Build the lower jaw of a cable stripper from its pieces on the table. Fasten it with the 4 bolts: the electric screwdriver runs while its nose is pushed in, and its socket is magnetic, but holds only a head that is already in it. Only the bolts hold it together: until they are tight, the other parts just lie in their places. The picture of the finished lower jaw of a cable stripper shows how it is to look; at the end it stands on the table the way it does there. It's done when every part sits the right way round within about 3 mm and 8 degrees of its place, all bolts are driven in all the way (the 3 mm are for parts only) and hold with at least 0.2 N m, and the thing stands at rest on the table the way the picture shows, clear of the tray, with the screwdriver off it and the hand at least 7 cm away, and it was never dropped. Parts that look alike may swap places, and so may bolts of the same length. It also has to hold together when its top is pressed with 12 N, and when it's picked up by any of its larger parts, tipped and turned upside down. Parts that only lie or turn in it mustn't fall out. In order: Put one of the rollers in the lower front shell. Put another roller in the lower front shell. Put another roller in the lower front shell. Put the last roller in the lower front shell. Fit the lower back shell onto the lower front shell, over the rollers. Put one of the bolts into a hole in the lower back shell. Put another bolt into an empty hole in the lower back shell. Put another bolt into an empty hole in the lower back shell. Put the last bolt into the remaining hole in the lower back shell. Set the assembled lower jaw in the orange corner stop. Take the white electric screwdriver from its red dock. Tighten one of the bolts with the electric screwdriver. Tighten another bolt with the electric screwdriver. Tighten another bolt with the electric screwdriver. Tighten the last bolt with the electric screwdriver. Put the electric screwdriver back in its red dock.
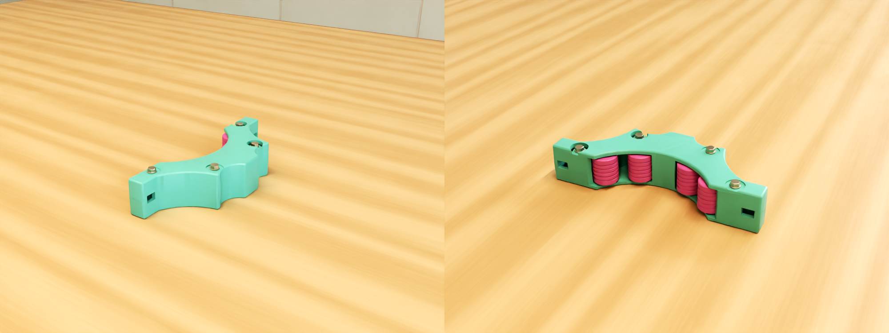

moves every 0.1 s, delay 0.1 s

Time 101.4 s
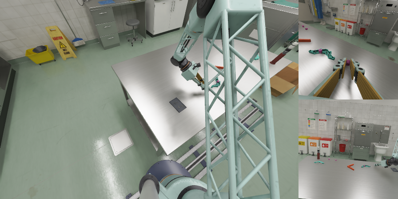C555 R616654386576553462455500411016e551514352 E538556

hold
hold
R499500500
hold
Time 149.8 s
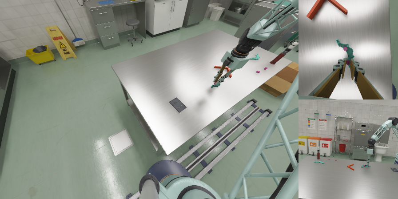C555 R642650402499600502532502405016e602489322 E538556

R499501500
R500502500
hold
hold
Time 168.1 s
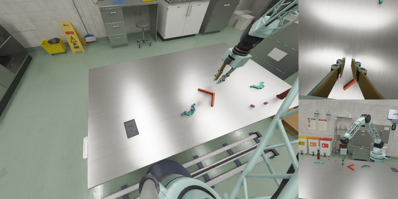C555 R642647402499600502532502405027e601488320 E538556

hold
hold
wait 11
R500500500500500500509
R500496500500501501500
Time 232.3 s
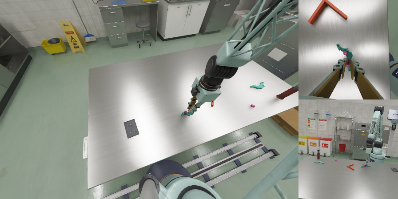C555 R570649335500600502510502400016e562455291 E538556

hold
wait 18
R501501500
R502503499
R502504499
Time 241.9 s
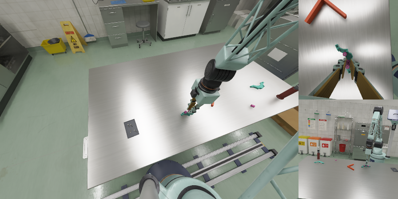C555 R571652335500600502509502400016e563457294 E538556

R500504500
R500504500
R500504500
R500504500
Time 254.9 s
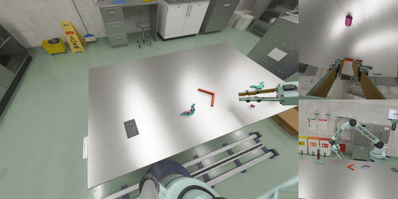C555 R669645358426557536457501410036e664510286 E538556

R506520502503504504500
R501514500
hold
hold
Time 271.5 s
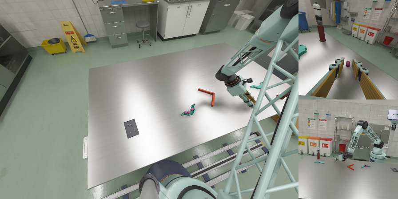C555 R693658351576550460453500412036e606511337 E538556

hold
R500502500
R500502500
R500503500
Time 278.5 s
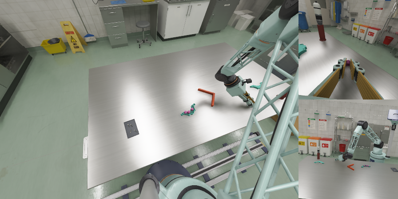C555 R692658351576550460453500412016e605511337 E538556

R497478500501498508500
R491477499502497512500
R483477498503496515500
R474479497503495517500
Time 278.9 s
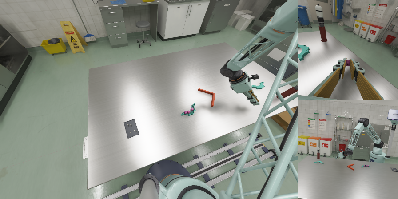C555 R691650351572558463456497410016e604499329 E538556

R467483496503495518500
R463488497503495519500
R462491497503495520500
R462494497503495520500
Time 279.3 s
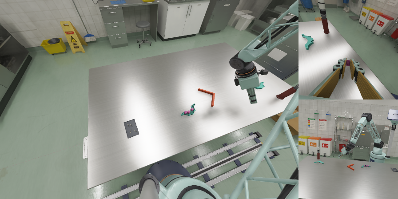C555 R677642349560575472466492406016e598481315 E538556

R462496497503495520500
R461498496503495520500
R460498496503496520500
R460499497503495521500
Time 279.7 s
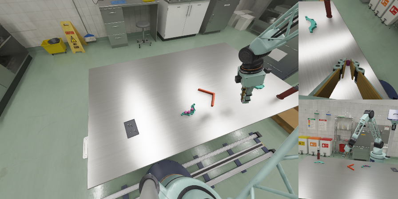C555 R661640348542589480478488403016e594471304 E538556

R461500497503495521500
R461501497503495521500
R460501497503495520500
R461502497503495520500
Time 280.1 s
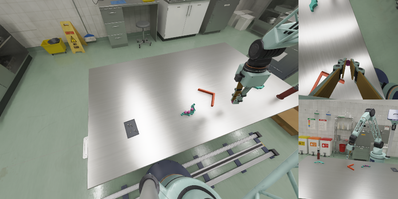C555 R644640346519597486489488401016e593465296 E538556

R461504496503494521500
R461506497503494521500
R460506497503495521500
R461508497503495520500
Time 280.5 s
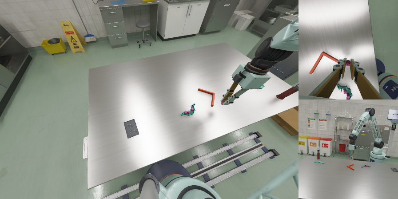C555 R627641345495599490501490400016e595463293 E538556

R462510497503495520500
R465514498503495520500
R470517497503495519500
R478520498503496517500
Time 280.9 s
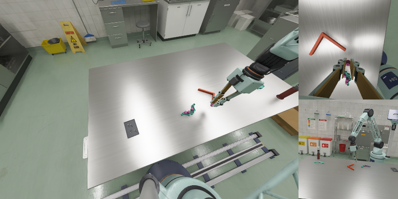C555 R613644344474596492510495401016e600467295 E538556

R486521499502497514500
R493519499501498510500
R498516499501498506500
R500510499501499503500
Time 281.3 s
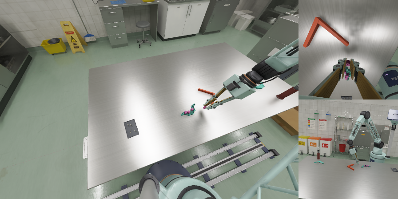C555 R604654343453588492518500402016e610477302 E538556

hold
R500500500
hold
hold
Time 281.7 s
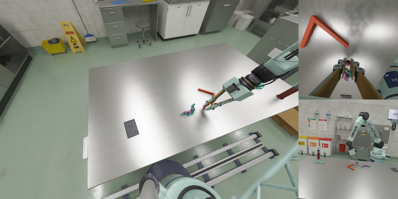C555 R604656343451587492518502402016e612479304 E538556

hold
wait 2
R500502500
R500503500
R500504500
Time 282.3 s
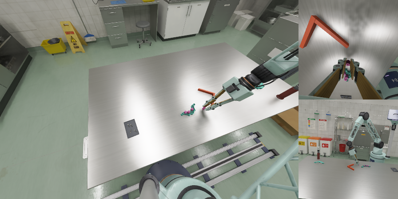C555 R604657343451587492519502402016e612479304 E538556

R500503500
R500503500
R500503500
R500503500
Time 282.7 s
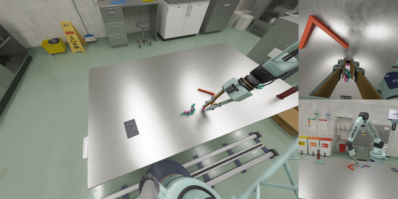C555 R604658343451587492519502402016e613480305 E538556

R500503500
R500504500
R500500500
hold
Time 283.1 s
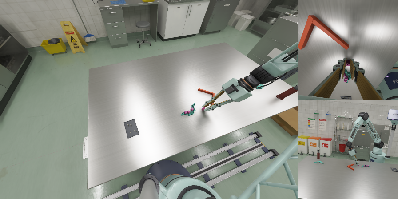C555 R604659343450587492519502402016e614481306 E538556

hold
hold
hold
hold
R500500500500500500519
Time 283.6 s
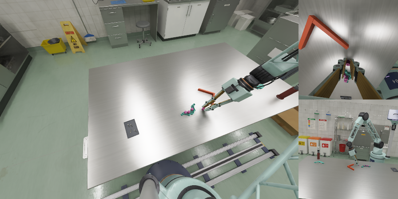C555 R604658343451587492519502402016e613481305 E538556

hold
hold
hold
hold
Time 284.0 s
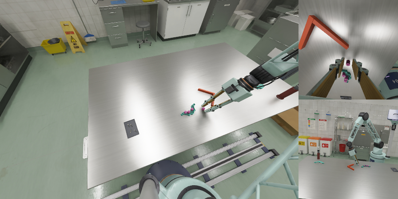C555 R604659343451587492519502402035e613481305 E538556

R499500500501500497500
R498499500501500494500
R497498499502500491500
R497499499502500489500
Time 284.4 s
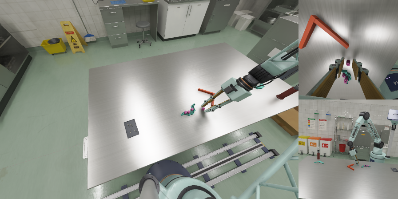C555 R604658343456590493519502402036e611479304 E538556

R496498499502500486500
R496499500502500484500
R495498498503500483500
R495498499503500483500
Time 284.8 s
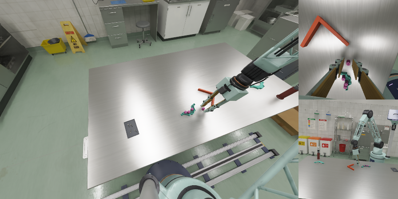C555 R602658343475597497518502402036e599471302 E538556

R495498499502500485500
R496499500502500487500
R498500499502499490500
R498500499501499492500
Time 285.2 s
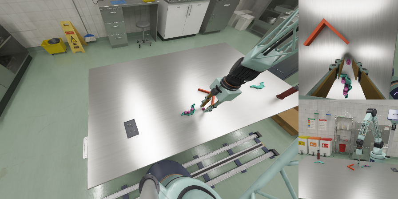C555 R600657342494600501519502402036e587465299 E538556

R498500500500500495500
hold
hold
R501500499500500500488
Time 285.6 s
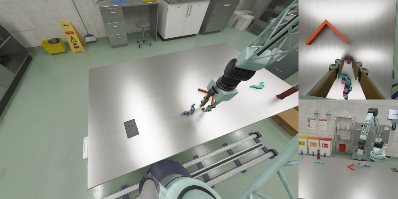C555 R600657343500600502519502402036e582464299 E538556

hold
hold
hold
R500500500500500500497
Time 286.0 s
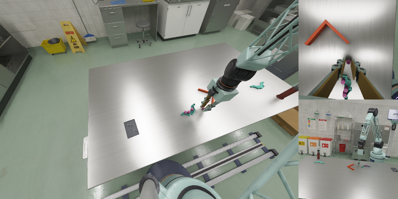C555 R600657342500600502519502402023e582464299 E538556

hold
R500500500500500500497
hold
R500500500500500500497
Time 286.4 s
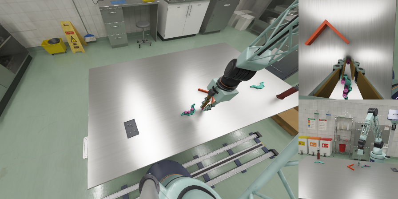C555 R600657342500600502519502402018e582464299 E538556

hold
R500500500500500500491
R500500500500500500491
R500500500500500500491
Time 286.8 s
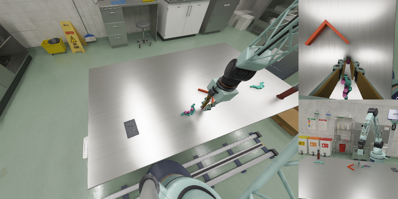C555 R600657342500600502519502402016e582464299 E538556

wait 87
R500498500
R500492500500501500500
R499488500500503500500
R499490500500507500500
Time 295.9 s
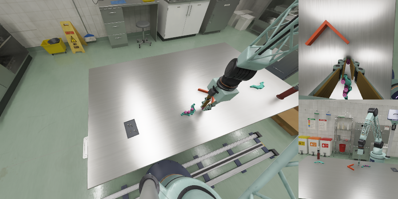C555 R600656342500600502519502402016e582463298 E538556

R500493501499511500500
R500493501499514501500
R500492500500516501500
R499491500500517500500
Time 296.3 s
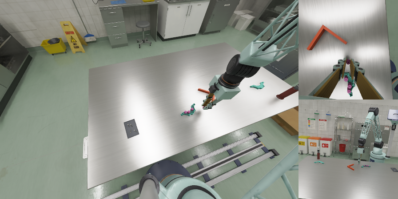C555 R599652342500600502503502400016e580460295 E538556

R498491500500518500500
R497490501500518500500
R497491501500518500500
R496492501499518500500
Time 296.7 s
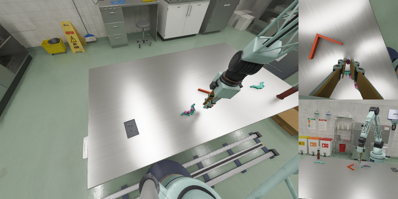C555 R599648343501600502477502403016e578458292 E538556

R495493501500518500500
R494493501500518500500
R493493501500518500500
R492495502500518501500
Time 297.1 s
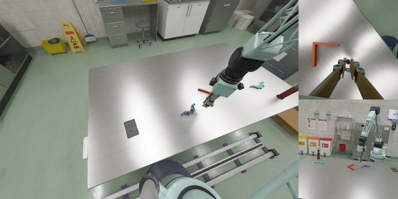C555 R597644343501600502450503413016e576456289 E538556

R492496502500518501500
R492496502500518501500
R491497502500518500500
R490498502500518500500
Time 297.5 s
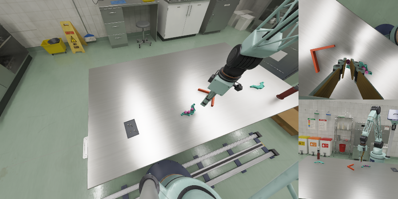C555 R593642344501600502428502430016e574455288 E538556

R490498502500517501500
R491498501500517501500
R491499502500518501500
R490500502500518500500
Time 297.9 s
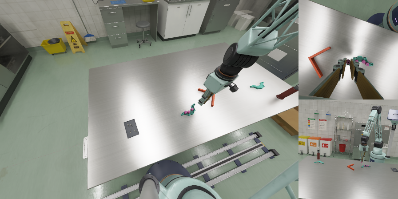C555 R589641345502600502412502452016e571455288 E538556

R490500502500518500500
R491500502500518501500
R492501502500518501500
R491502502500518501500
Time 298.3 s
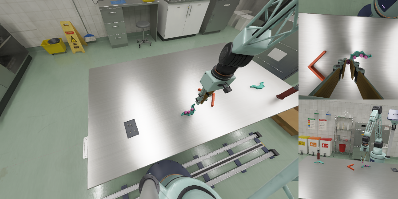C555 R585641345502600501402502478016e569454288 E538556

R491503502500518500500
R492505501500518500500
R493506501500518500500
R496507501501516501500
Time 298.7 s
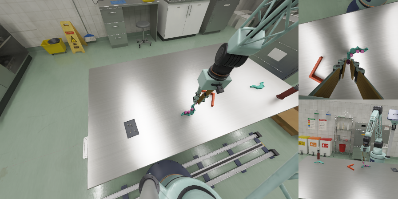C555 R581643346502600500400502506016e567455290 E538556

R498507501501514501500
R499506501500512501500
R499506500500509500500
R500508500
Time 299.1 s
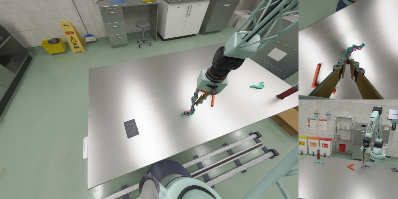C555 R580646346501600501404501528016e567457293 E538556

R501509500500501500500
R501505500500501500500
hold
hold
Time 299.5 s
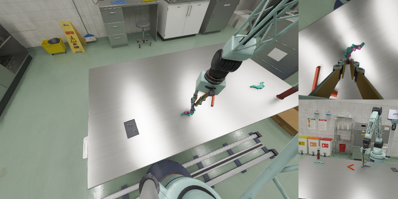C555 R580649346501600500405501532016e568458295 E538556

hold
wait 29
R500501500
R499503500
R499504499
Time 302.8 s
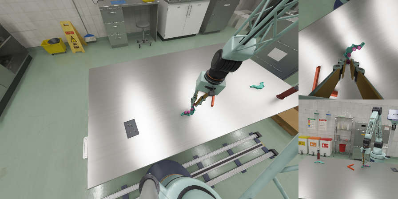C555 R580649346501600501405501532016e568458295 E538556

R500504500
R500502500
R500502500
hold
